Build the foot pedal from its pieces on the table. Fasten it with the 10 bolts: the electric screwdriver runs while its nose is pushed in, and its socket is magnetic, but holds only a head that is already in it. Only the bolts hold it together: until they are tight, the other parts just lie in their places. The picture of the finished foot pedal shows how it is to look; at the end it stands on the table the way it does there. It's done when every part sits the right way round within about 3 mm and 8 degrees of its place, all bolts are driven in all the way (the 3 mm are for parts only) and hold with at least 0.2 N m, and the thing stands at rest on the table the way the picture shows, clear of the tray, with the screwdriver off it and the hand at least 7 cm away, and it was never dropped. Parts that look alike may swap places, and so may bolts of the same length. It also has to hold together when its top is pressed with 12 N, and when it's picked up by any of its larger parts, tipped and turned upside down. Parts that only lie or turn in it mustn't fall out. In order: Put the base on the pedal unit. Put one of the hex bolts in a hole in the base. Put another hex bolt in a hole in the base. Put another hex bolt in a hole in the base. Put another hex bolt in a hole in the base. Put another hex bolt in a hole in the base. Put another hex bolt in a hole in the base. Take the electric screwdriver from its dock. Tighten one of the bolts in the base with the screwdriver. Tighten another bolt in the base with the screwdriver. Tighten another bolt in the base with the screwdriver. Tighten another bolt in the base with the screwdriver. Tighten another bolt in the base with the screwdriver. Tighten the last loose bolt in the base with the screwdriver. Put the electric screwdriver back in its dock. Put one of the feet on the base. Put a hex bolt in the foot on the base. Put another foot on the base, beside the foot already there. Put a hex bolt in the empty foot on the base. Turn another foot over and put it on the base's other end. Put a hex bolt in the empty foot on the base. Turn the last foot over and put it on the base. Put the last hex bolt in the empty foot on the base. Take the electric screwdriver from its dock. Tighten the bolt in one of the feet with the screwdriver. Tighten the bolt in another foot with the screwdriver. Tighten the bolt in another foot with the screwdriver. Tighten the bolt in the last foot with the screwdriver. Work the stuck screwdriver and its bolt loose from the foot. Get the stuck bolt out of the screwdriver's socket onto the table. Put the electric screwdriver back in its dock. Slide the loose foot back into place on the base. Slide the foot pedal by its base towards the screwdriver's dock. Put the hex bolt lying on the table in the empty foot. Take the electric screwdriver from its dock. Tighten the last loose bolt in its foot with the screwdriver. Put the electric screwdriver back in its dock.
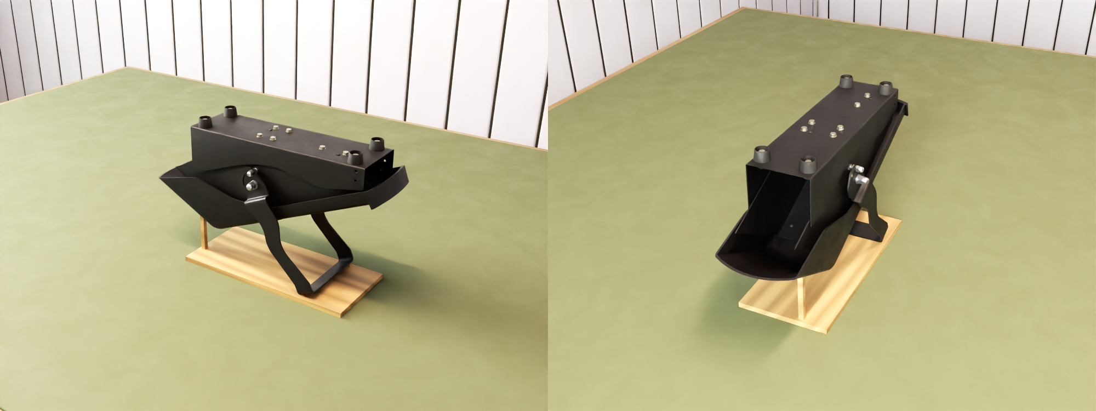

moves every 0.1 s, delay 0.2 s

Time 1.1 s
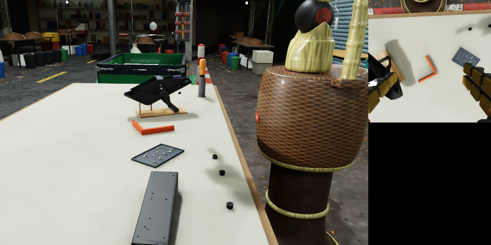C518 R499514525498600500497500400132e586387531

R501498501
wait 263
B500507500
B500519500
B500533500
B500544500
B500553500
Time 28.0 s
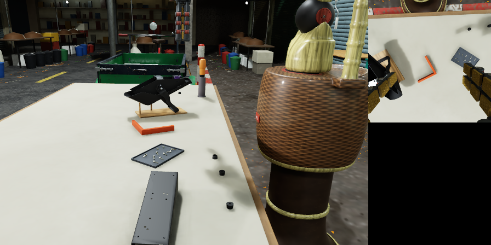C518 R499514523498600499497499400132e586387528

B500556499
B500555499
B500548500
B500537500
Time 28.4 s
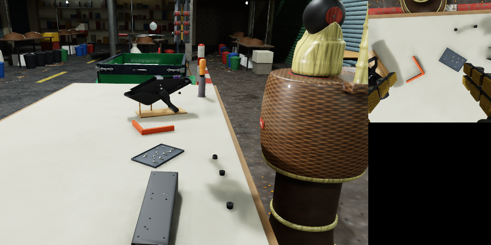C518 R498514502498600500497500400132e586387508

B500523500
hold
hold
hold
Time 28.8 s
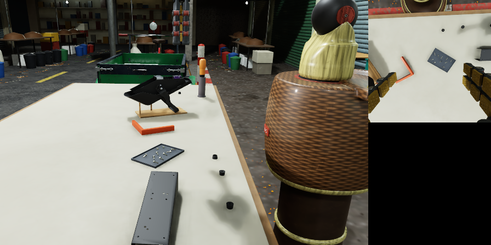C518 R498514487498600500497500400132e585387493

hold
hold
hold
hold
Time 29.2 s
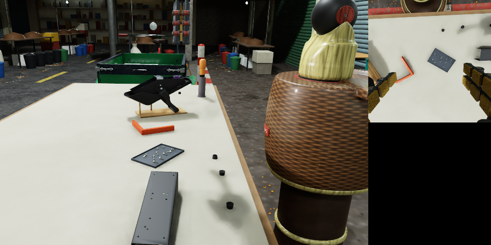C518 R498514488498600499497499400132e585387493

hold
hold
hold
hold
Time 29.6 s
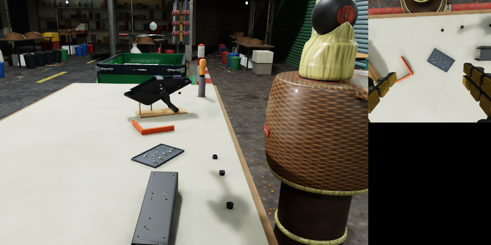C518 R498514487498600500497500400132e585387492

hold
R501498501
R501494500
R501490498500499500500
R500489491500496499500
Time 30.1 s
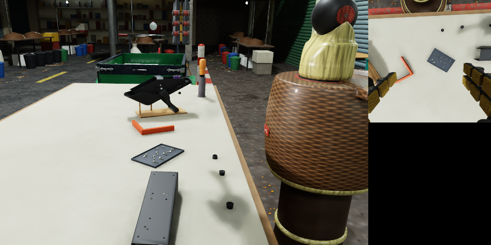C518 R498514487498600500497500400132e585387493

R499493481500492498460
R496501468500487496500
R495509458500483494500
R495517451501480494500
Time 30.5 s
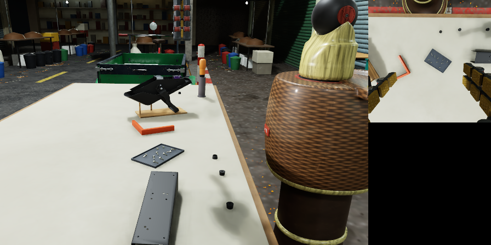C518 R497511481500600500504500400132e585387492

R495520448501479494500
R496522446501478494500
R495522446501478494500
R494524446501478494500
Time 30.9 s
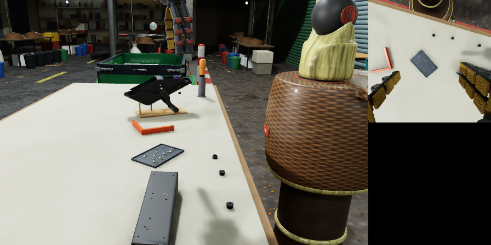C518 R494518461509600504532501405116e574392484

R493526448502478495500
R493529449503478495500
R494530450503478495500
R495530450503478495500
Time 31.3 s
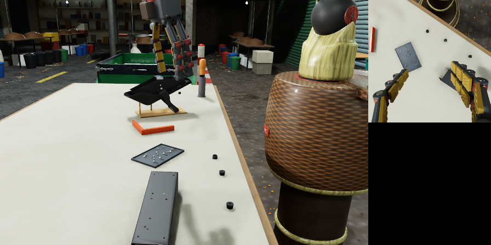C518 R490529440515598511559500419092e560401470

R496530450503478496500
R496530450504478497500
R497531451505478497500
R496532452505478498500
